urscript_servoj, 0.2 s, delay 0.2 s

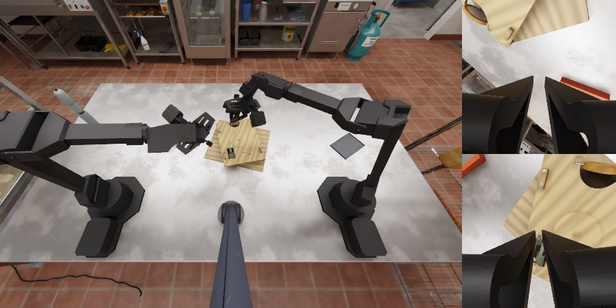R joints 53 26 69 15 68 21, 350 -7 921, -1 38 -92, 47 -81 -34, 6. L joints 76 6 101 -38 73 -42, 271 119 932, 59 7 -81, -64 65 -41, 11. Head 0 60. Camera -93 0 1412, 50 0 -87, 0 -100 0
servoj([0.9215, 0.4478, 1.2025, 0.2625, 1.1906, 0.3724]) # right
rq_move(232) # right
servoj([1.3267, 0.0972, 1.7604, -0.6636, 1.2673, -0.7328]) # left
rq_move(213) # left
set_head([0.0006, 1.0462])

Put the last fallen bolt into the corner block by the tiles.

servoj([1.0273, 0.4790, 1.1913, 0.1624, 1.2119, 0.2786]) # right
rq_move(255) # right
servoj([1.3023, 0.0002, 1.8178, -0.5236, 1.2548, -0.5736]) # left
rq_move(214) # left
